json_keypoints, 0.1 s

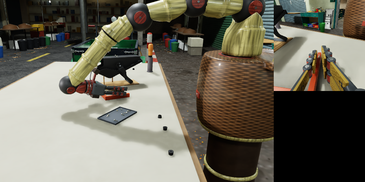R 564 -94 42, -79 -56 -26, -58 81 0, 13. Base. Camera 467 990 400, 2 -95 -31, -100 -2 1
{"arm": {"points": [658.5, -27.0, 73.0, 573.7, -107.7, 42.0, 554.6, -80.9, 42.0]}, "base": [0.0, 0.0, 0.000]}

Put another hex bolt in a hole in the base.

{"arm": {"points": [659.0, -26.3, 67.3, 573.1, -107.2, 39.8, 554.2, -80.4, 39.9]}}
